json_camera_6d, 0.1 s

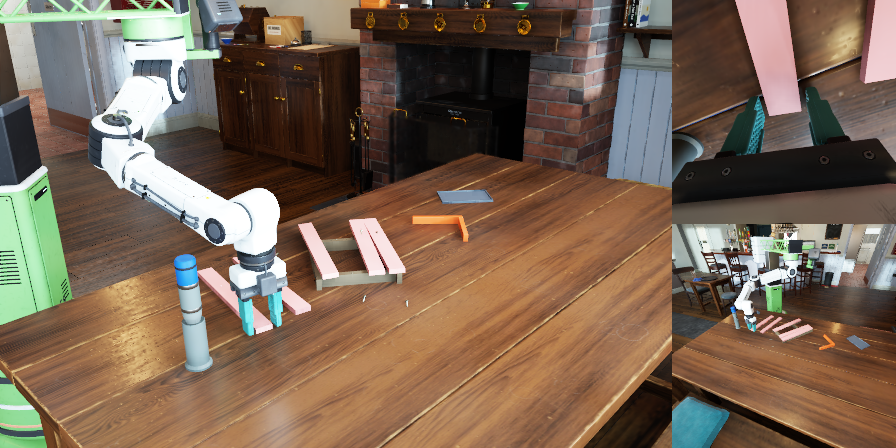R -141 187 1212, 3 93 37, 85 -22 49, 47. Base. Camera 625, -3 -93 -36
{"arm": {"position": [-0.141, 0.187, 1.212], "rotation": [-0.532, -0.297, 0.793, 0.846, -0.219, 0.486], "gripper": 0.047}, "base": [0.000, 0.000, 0.000]}

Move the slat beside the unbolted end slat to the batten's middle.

{"arm": {"position": [-0.147, 0.170, 1.212], "rotation": [-0.532, -0.297, 0.793, 0.846, -0.219, 0.486], "gripper": 0.047}, "base": [0.000, 0.000, 0.000]}
